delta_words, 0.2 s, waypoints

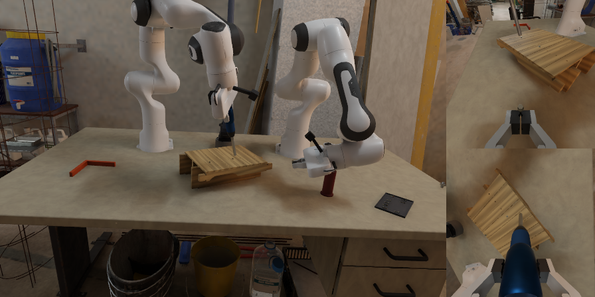R 28 215 951, 20 95 24, -23 28 -93, 37. L 277 386 953, -94 31 17, 18 0 98, 2. Camera 515, 2 33 94, 100 -5 0

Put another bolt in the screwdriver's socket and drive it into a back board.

R right 53 up 9 away 6 tipnear 6 cw 1 tipright 4 close 10 L right 0 close 1
